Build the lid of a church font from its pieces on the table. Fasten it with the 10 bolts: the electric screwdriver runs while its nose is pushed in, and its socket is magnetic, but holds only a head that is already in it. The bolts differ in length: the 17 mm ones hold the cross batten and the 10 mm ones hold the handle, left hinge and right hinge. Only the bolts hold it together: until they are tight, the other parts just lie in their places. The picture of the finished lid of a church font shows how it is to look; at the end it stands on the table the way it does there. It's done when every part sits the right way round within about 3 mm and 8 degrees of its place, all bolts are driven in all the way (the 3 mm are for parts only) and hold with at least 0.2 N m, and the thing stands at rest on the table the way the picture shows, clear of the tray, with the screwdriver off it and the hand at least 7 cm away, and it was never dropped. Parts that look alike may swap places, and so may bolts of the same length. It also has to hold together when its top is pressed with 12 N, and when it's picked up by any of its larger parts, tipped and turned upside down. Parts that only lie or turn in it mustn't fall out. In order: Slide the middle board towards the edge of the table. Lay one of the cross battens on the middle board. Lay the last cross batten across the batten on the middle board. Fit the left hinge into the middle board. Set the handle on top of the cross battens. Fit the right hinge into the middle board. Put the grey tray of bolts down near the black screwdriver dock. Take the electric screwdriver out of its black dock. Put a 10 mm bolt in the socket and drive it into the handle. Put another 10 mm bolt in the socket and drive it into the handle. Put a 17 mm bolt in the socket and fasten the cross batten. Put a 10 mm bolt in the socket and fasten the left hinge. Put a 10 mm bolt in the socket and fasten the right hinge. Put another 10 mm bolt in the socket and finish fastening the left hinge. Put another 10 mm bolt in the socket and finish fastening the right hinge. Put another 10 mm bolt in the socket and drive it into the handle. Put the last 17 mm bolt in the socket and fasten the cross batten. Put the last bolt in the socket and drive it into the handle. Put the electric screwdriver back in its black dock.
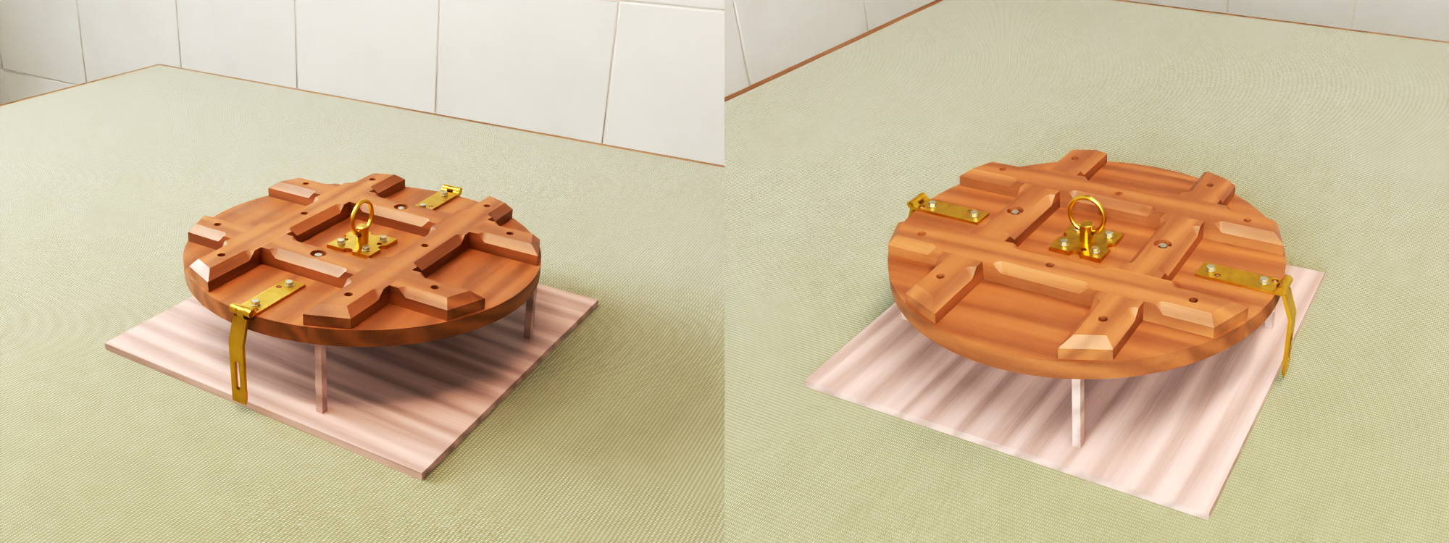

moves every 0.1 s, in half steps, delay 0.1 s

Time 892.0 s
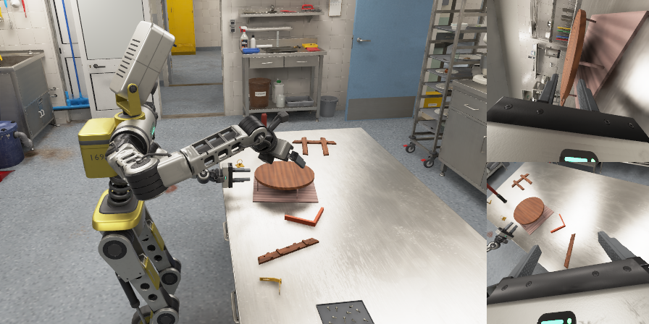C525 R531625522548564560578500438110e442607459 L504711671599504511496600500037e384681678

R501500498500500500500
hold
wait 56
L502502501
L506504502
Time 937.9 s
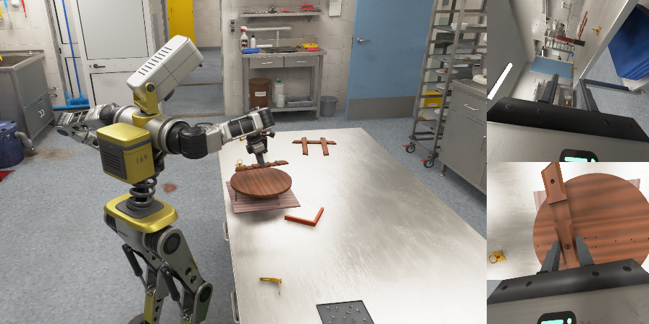C525 R516702674525597506524499403030e513621605 L397694713583504556497600498036e307641657

R492536502501510498500
R497532501
R500522500
R500512500
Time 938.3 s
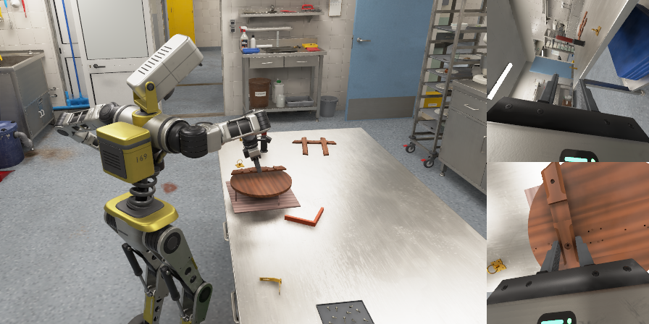C525 R515708674526596504517500401030e511625607 L397694713583504556497600498036e307641657

hold
hold
hold
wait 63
R500504500
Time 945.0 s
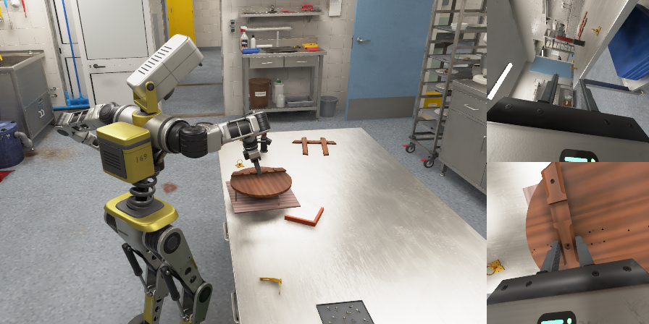C525 R515710674526596504517500402030e511626607 L397694713583504556497600498036e307641657

R501506503
R501508503
R499508502
R500508500
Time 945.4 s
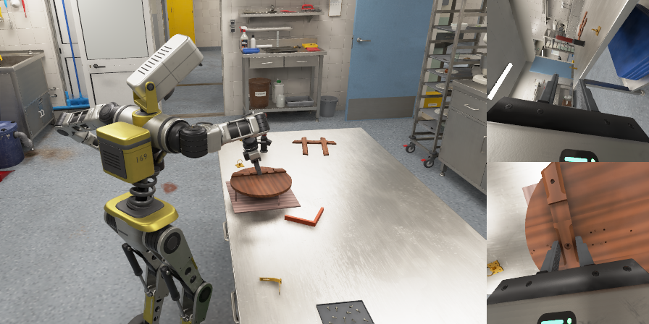C525 R515711674526596504517500402030e510627608 L397694713583504556497600498036e307641657

R500506500
R500504500
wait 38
L499498502
R501502498 L500486504493496500500
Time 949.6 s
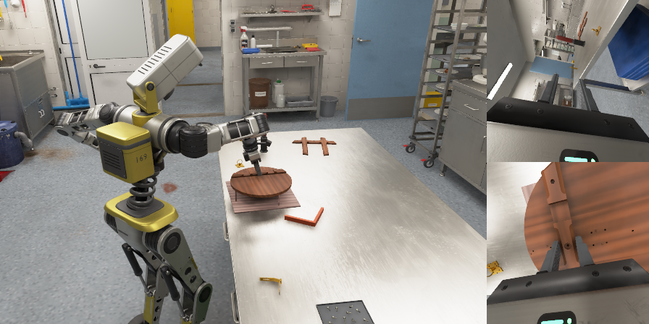C525 R515712674526596505517500402030e510627608 L397694713583504556497600498036e307641657

R501500498 L500478507486494500500e487484490
Re499494502 L502484504e486508470
Le490532456
Le492538455
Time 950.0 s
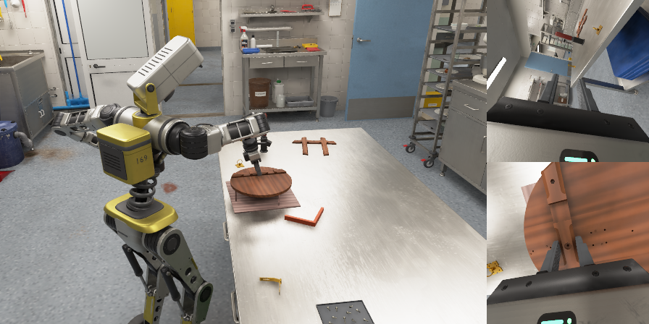C525 R515712674526596505517500402030e510627608 L397690714581508558496600491036e305640654

R500500500 Le496538460
Le500534462
R500500500500500500519 L499480509488496500500e497520463
L495448523469488500500
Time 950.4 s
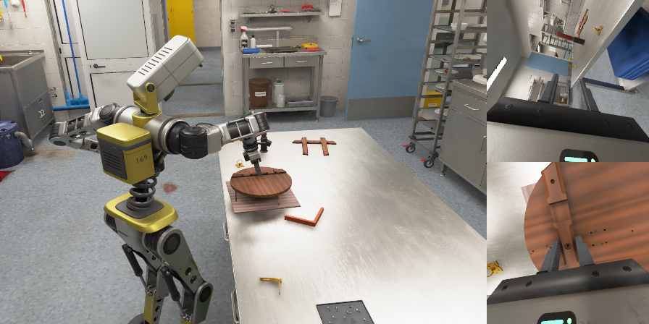C525 R515712674526596504517500402030e510627608 L397690714581508558497599491036e304648645

L494426529458482500500
L497418528455482500500e516560451
R500496500 L495418527455482500500
R498484499 L489416533453478499500
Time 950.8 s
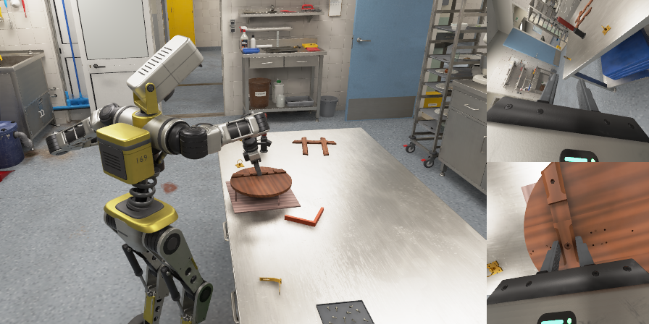C525 R515712674526596505517500402035e510627608 L396674720573526563500592461036e304655635

R497466498 L487410537453472499500
R495446497500498500500 L489408538455468500500e510462598
R502438489500496500500 L489410538455466500500
R520450472500490500500 L489414533456466499500
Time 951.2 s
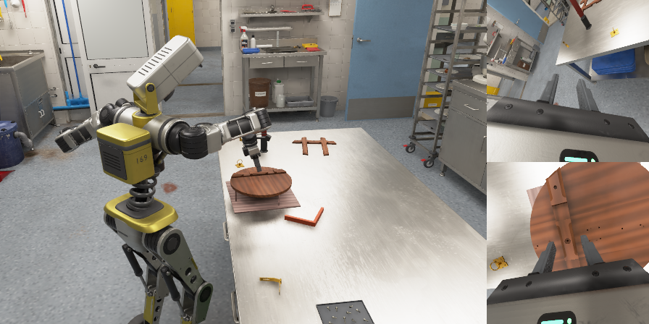C525 R514703674526596505518500402049e512622606 L394654728560548564511574434036e309657647

R537474455499482502500 L493422526462470500500
R551494440499476502500e544480436 L497442517474478500500
R558504433500474500500 L498464511484486499500
R559506431500474500500 L497486505
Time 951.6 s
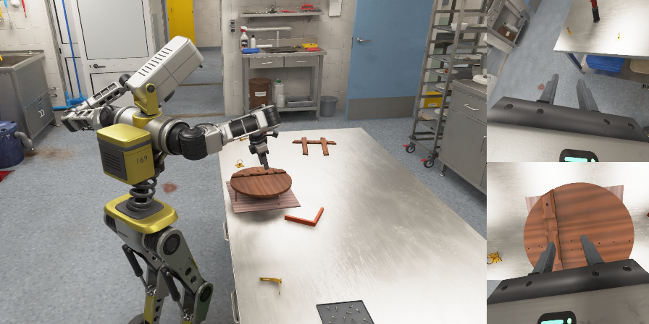C525 R523698663525597508532500405049e520616596 L392640733548563561526556421036e311639665

R562508430500472500500 L499496502497498501500
R565512430500472500500e532498421
R564510431500474500500
R559508435498474499500
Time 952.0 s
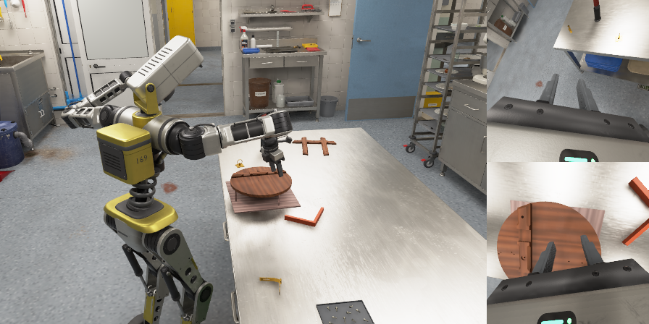C525 R536700648522596514551501414049e528615578 L392638733547565560527554420036e311636667

R552506443498476499500
R538502458500482500500
R523500474500490500500
R509500489
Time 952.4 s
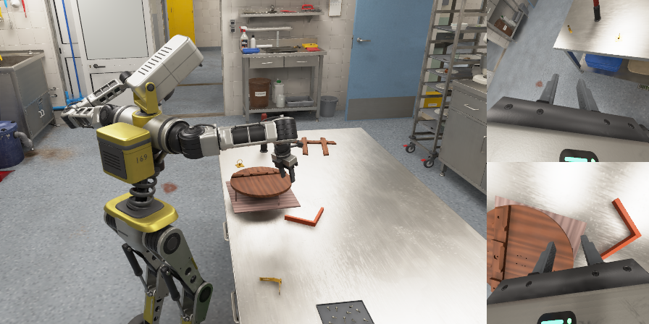C525 R546701637520596517564500423049e532616564 L392639733547565560527554420036e311636667

hold
hold
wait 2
R501500498 L502500501 B500500498
R504500493 L507500500 B500500493
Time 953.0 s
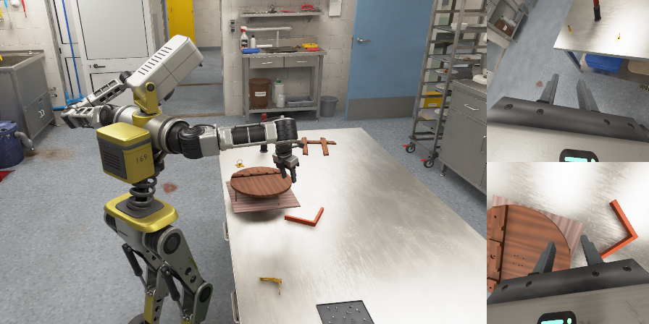C525 R547701636520596517564500423049e532616562 L392639733547564560527554420036e311636667

R506500487500502500500 L514500499500502500500 B500500488
R507500481500504500500 L521500501500504500500 B500500483
R508500479500504500500 L522500502500506500500 B500500479
R507500479500504500500 L522498501 B500500474
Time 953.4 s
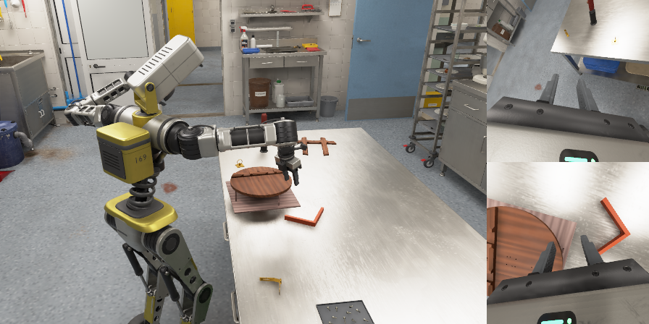C525 R549701629521596516560500420049e531617556 L400639734550565558524554419036e315633671

R508500477500504500500 L522500501500504500500 B500500469
R508500477500504500500 L525500500500504500500 B500500464
R506500479500506500500 L523500498500504500500 B500500460
R503500479 L521500497500504500500 B500500456
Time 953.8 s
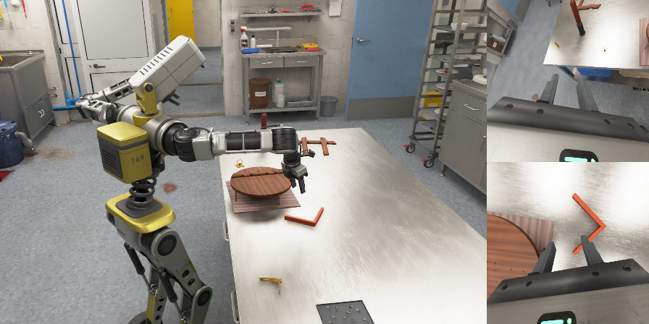C525 R555701611523596513550500414049e528617540 L419638734557565551513554417036e325628681

R502502479500504500500 L521500496501504498500 B500500452
R502502479500504500500 L521500495501504498500 B500500447
R503500480499504502500 L520500496500504500500 B500500444
R502500480499504502500 L518500495500504500500 B500500440
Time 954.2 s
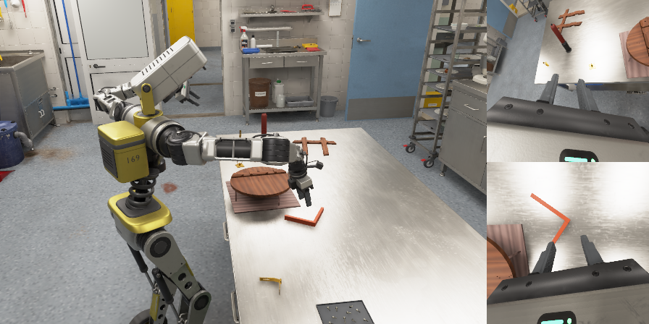C525 R558701585525596509534500406049e520617519 L446639729565564541499554416036e342624693

R500500482500504500500 L518500494500504500500 B500500437
R498500481 L516500493500504500500 B500500433
R496500483500502500500 L515498492500504500500 B500500430
R498500484500504500500 L515498491500504500500 B500500427
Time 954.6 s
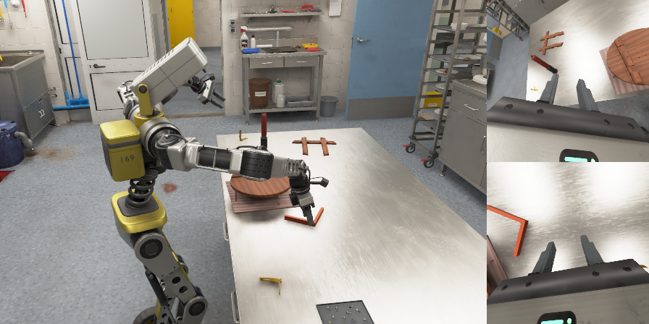C525 R556701552526597504513500401049e505617496 L477639717572564526481554418036e367620704

R497500486 L512500493 B500500425
R496500488500502500500 L510500492500502500500 B500500422
R495500488500502500500 L510500493500502500500 B500500420
R494500489500502500500 L509500493500502498500e508500501 B500500418
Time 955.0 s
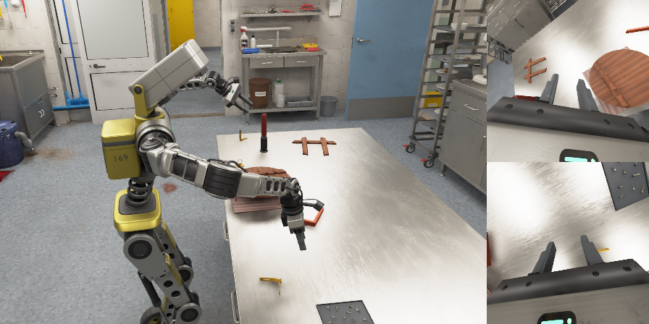C525 R544701517526596497489500401049e482617474 L508639696576565507461554425036e398616710

R494500491500502500500 L507500493500502498500 B500500417
R496500493500502500500 L504500493500502500500 B500500416
R496500495500502500500 L504498492 B500500414
R496500495 L502500495500502500500 B500500413
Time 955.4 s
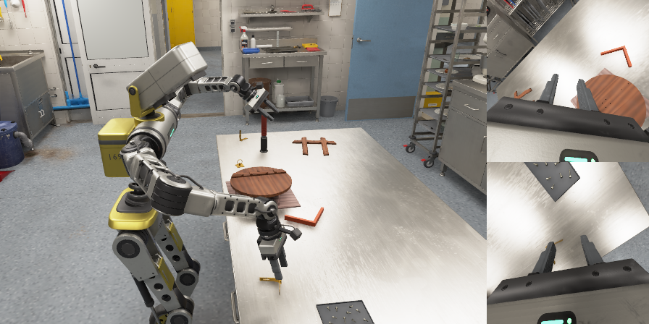C525 R523701483525596491463500407049e451618457 L535638665575564487443554438036e432615708

R496500495 L502500495 B500500413
B500500413
R499500498 B500500413
R499500498500502500500 B500500413
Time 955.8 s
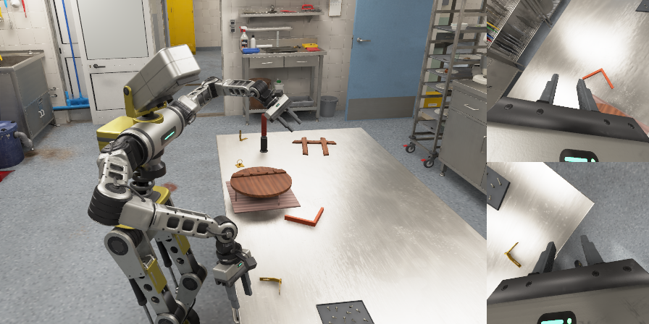C525 R493701455521597484440500420049e417618450 L553639627569564467428554456036e466614696

R500500500 B500500413
B500500414
R503500503 L500500503 B500500416
R506500502500498500500 L501500506 B500500417
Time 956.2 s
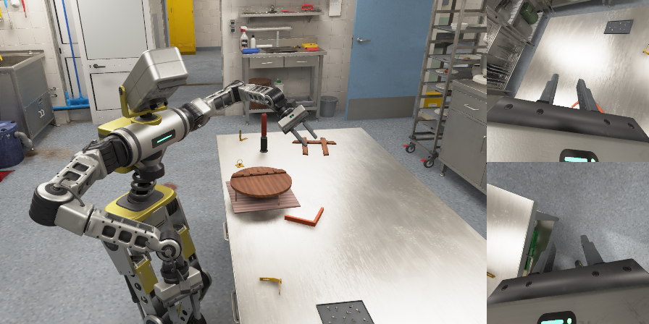C525 R453701435516597479419500442049e375618453 L561639582556564448419554479036e500614671

R506500502 L500500507 B500500418
R506500501 L499498509500498500500 B500500420
R508500502499498502500 L500498509 B500500423
R511500500 L501500512500498500500 B500500426
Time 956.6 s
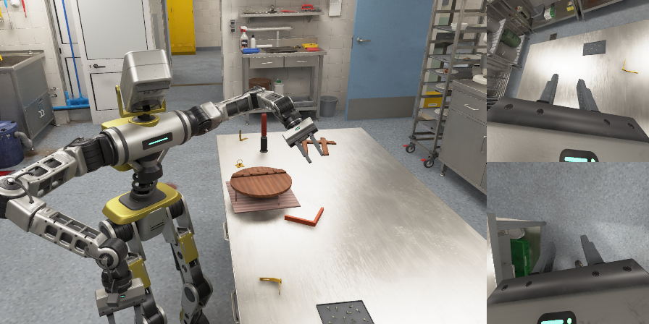C525 R418701428510596476407500462049e347618464 L557638546543564437416554498036e519616647

R511500500500498500500 L502502511500498500500 B500500428
R512500502 L503500511 B500500430
R512500501500498500500 L503498511500498500500 B500500434
R515500499500496500500 L506500513500496500500 B500500437
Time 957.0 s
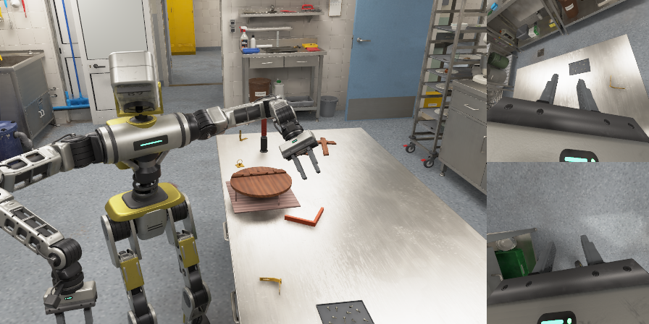C525 R391701429506596474402500479049e330618474 L549639520531565430417554513036e528617629

R516500498 L508500515 B500500441
R516500498500498500500 L509500515498498500500 B500500444
R516500495500496500500 L509500517500496500500 B500500448
R516500494500496500500 L510500516500496500500 B500500452
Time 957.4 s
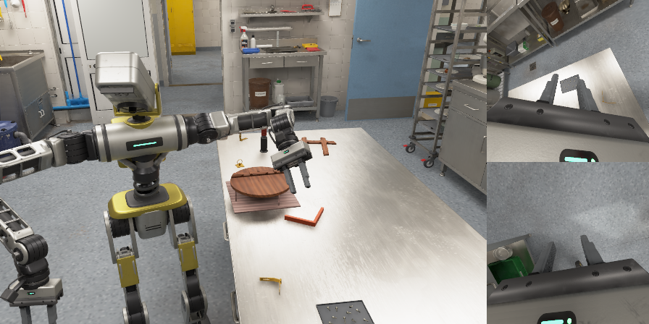C525 R367701433501596474400500495049e315618488 L538639498519564426420554526036e534620609

R520500496500496500500e516492488 L510498516500496500500 B500500457
R520500495500496500500 L513500517500496500500e497520512 B500500461
R519500492500496500500e517496488 L514502519500496500500 B500500465
R519500494500496500500 L514502516500496500500 B500500470
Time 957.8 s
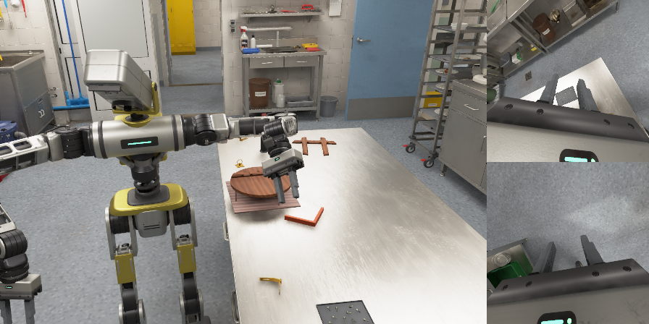C525 R352701438499596474400500505049e306618499 L528638485511564424423554534036e537623594

R521494491500496500500 L514496516500496500500 B500500475
R521500492500496500500 L513498518500496500500 B500500480
R521502492500496500500 L514502518500496500500 B500500484
R522500489500496500500 L516502517500496500500 B500500489
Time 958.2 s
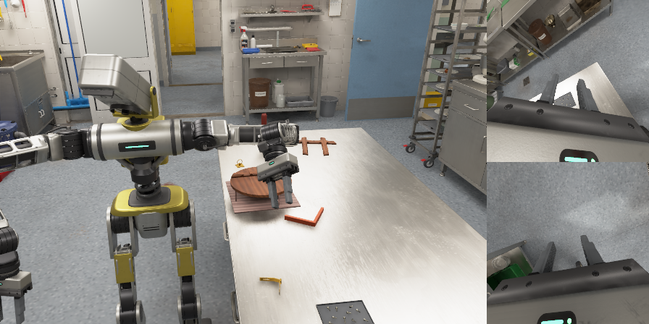C525 R345701441498597474401500510049e303617504 L524638479508564424425554538036e537629586

R522500489500496500500 L516500519500496500500 B500500494
R521500491500496500500 L516500519500496500500
R519500494500496500500 L514500515500496500500
R513500495 L508500510500496500500
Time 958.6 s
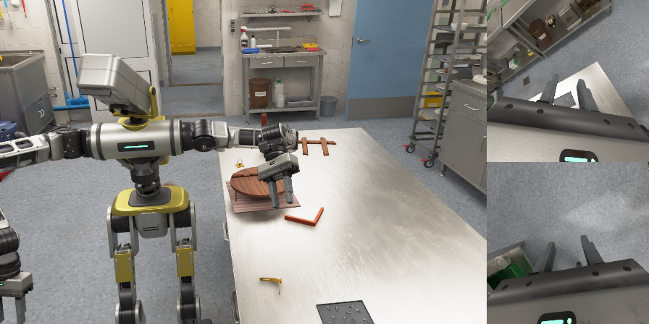C525 R347701440498597474400500509049e305617504 L525638480508564424425554538036e536634585

R507500496500498500500 L505500505
L503500503
R502500500
hold
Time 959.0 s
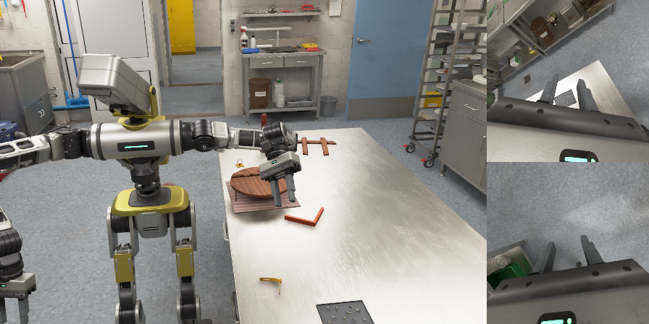C525 R349701439498597474400500508049e306617502 L526639482510564424424554536036e536636586

hold
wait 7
B497500500
B493500500
B487500500
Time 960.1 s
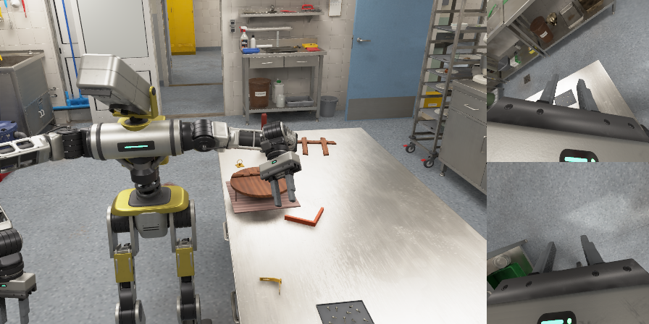C525 R349701440498597474400500508049e306617503 L526639482510564424424554536036e536636587

B482500500
B476500500
B471500500
B466500500
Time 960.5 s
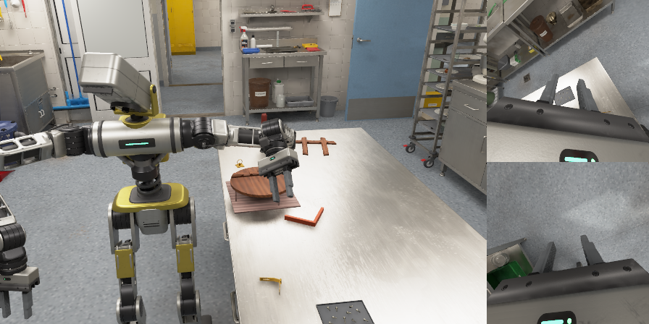C525 R348701447498597474400500508049e305617510 L525639490510564424424554536036e535636594

B462500501
B457500501
B453500500
B449500500
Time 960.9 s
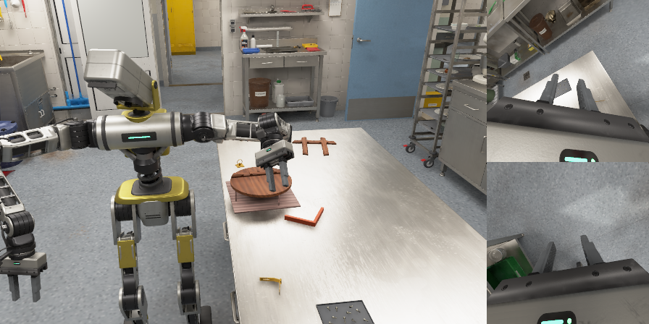C525 R346701463498597474400500508049e303617526 L524639506510564424424554536036e533636610

B445500500
B441500500
B438500500
B436500501
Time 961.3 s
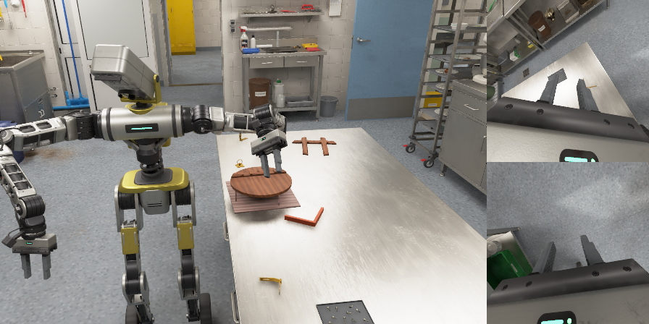C525 R343701486498597474400500508049e300617549 L520639529510564424424554536036e530636634

R502500500 L500500502 B433500501
B431500501
L500498500 B429500500
R498500500 B427500500
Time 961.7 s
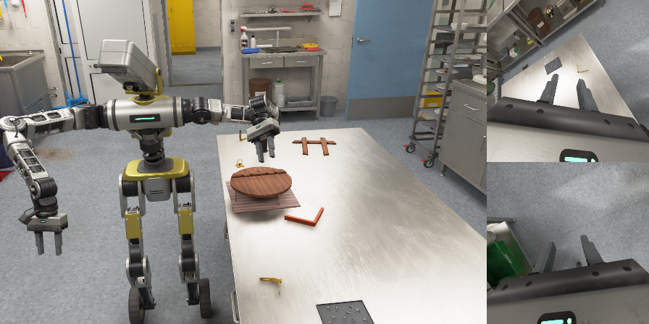C525 R340701519498597474400500507049e296617585 L517639562510564424424554536036e525636670

R498500500 B426500500
B425500501
L500500502 B425500501
B425500501
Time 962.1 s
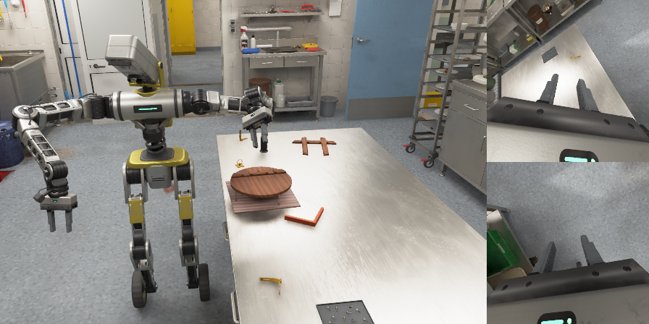C525 R336701547498597474400500507049e292617609 L513638590510564424424554536036e522636694

L500500500 B426500500
B427500500
B428500500
B429500501
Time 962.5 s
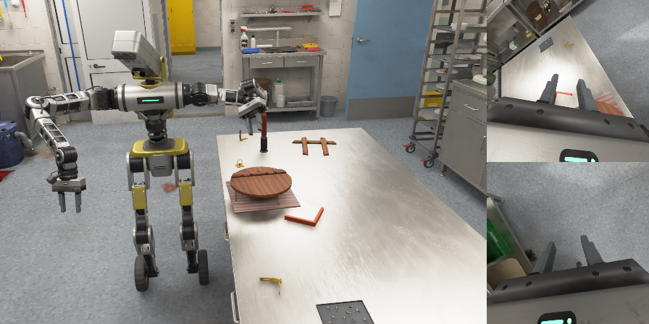C525 R332701578498597474400500507049e288617641 L509638622510564424424554536036e517636727

B431500501
B434500500
B437500500
B440500500
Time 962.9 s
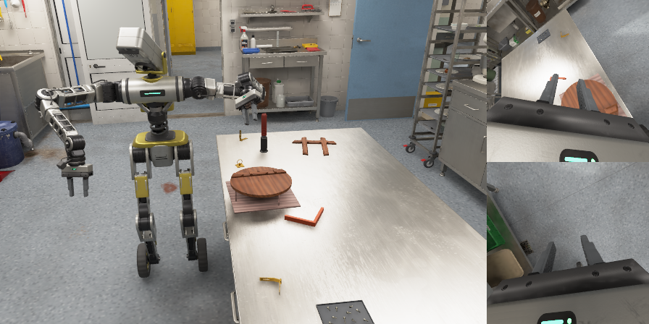C525 R328701608498596474400500507049e284617671 L505638652510564424424554536036e513636757

B443500501
B446500501
B450500500
B455500500
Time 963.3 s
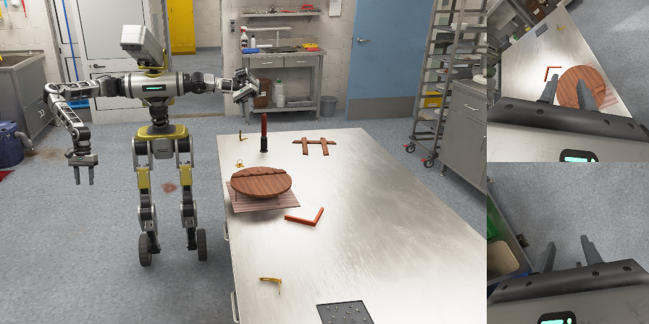C525 R325701633499596474400500507049e281617695 L502638677510564424424554535036e510636782

B459500500
B464500500
B468500500
B473500500
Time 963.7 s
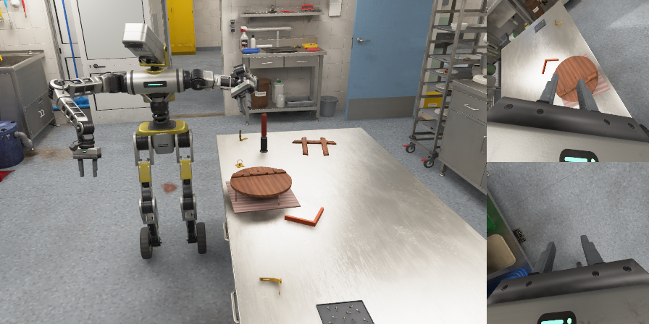C525 R322701651498596474400500507049e279617713 L499638695510564424424554535036e507636800

B479500500
B484500500
B489500501
hold
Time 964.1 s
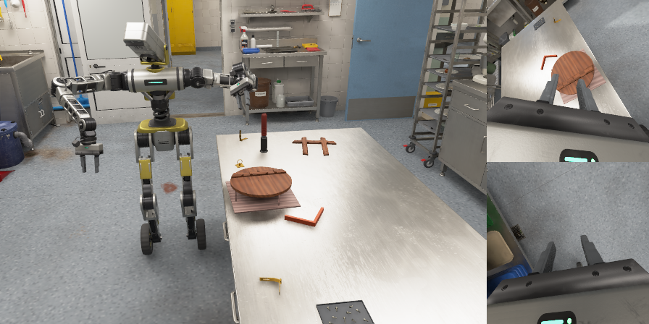C525 R321701660499596474400500507049e277617723 L498638705510564424424554535036e506636809

R502500498 L500500502 B499500504
R513502493500498500500 L508502509500498500500 B500500515
R532500489500494500500 L520500526500494500500 B500500530
R552498484500490500500 L533500544500490500500 B500500544
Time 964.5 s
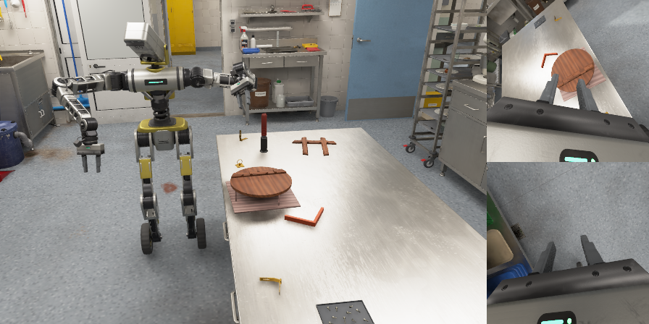C525 R324701660499597474400500505049e279618722 L500638709512564424423554534036e505637813

R560500482500488500500 L535502553500488500500 B499500556
R559500486500488500500 L531502552500488500500 B499500565
R550498494500490500500 L524500546500490500500 B500500571
R538500497500492500500 L515500536502492500500 B500500573
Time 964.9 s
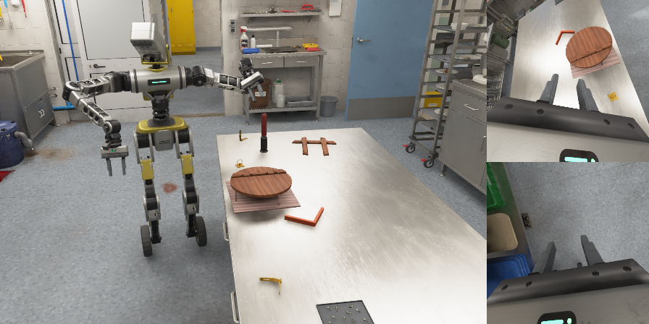C525 R365701651506597475403501477049e310619699 L521638747532564430417554511036e495649845

R522502498 L508500520e492506510 B500500572
R506500500 L502500506 B500500567
R490498499498502500500 L497500492500502500500 B500500560
R474500495500504500500 L495500475500504500500 B500500549
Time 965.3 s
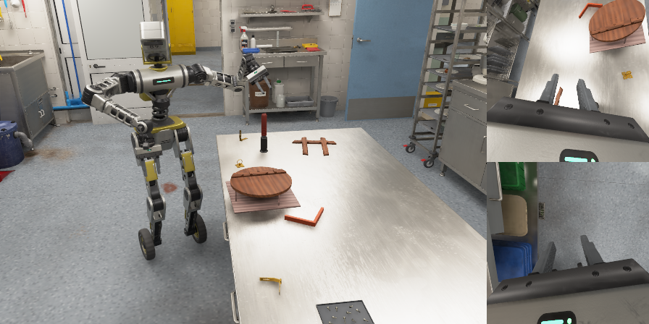C525 R397701652511597477410500457049e329619689 L529638778546564439416554493036e485649864

R461500493500508500500 L495500460500506500500 B500500536
R449500490500510500500e460492504 L494500447500510500500 B500500522
R439500488500512500500 L491500437500512500500
R438500489501512498500 L492500437500512500500
